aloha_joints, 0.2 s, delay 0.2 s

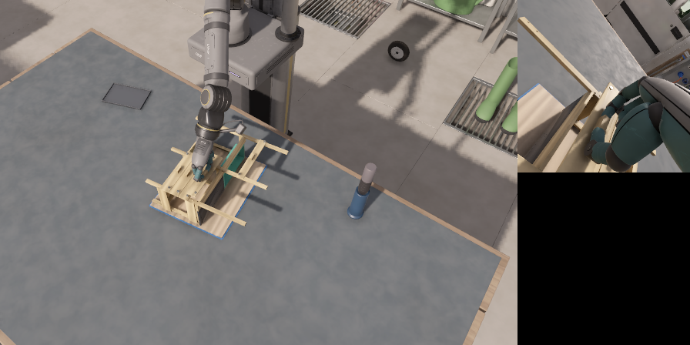R joints -34 45 2 81 -43 25 60, 551 312 147, 0 0 -100, 99 17 0, 6, tips 15 27 90, 15 53 91, 5 38 53. Torso joints 571. Base. Camera 1042 854 1138, -48 -35 -81, -60 80 1
[-0.598, 0.791, 0.039, 1.414, -0.746, 0.445, 1.050, 0.07, 0.015, 0.027, 0.090, 0.015, 0.053, 0.091, 0.005, 0.038, 0.053, 0.571, 0.000, 0.000, 0.000]

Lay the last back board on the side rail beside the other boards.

[-0.609, 0.815, 0.029, 1.399, -0.752, 0.436, 1.064, 0.00, 0.016, 0.031, 0.088, 0.016, 0.049, 0.089, 0.005, 0.038, 0.053, 0.571, 0.000, 0.000, 0.000]
